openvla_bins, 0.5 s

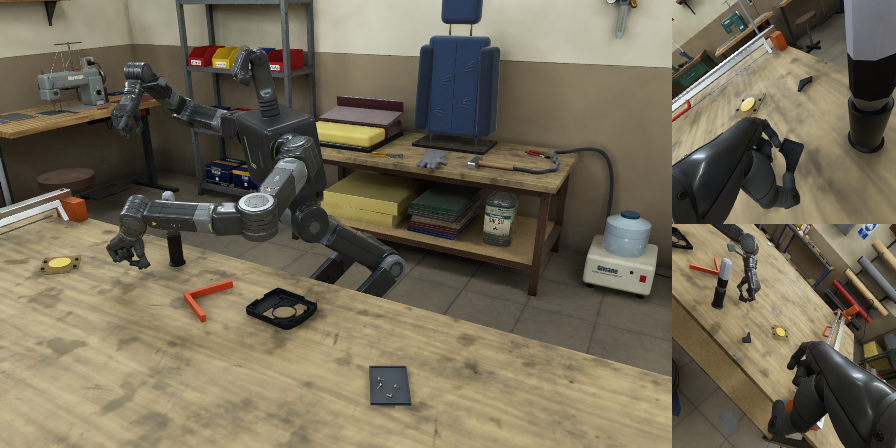R -678 -290 1864, 2 92 39, -28 38 -88, 31, tips 16 15 108, 16 79 108, 6 44 74, -10 40 66, -21 39 59. L -549 114 1535, 9 87 49, 82 21 -53, 25, tips 17 -19 107, 16 -74 108, 6 -45 63, -10 -43 56, -22 -41 51. Base. Camera 734, -2 -92 -39

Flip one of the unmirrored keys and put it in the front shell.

128 128 128 128 128 128 84 128 128 128 128 128 128 128 128 128 128 128 128 128 128 128 162 123 106 127 79 108 26 128 128 128 128 128 128 128 128 128 128 128 128 128 128 128 128 128 128
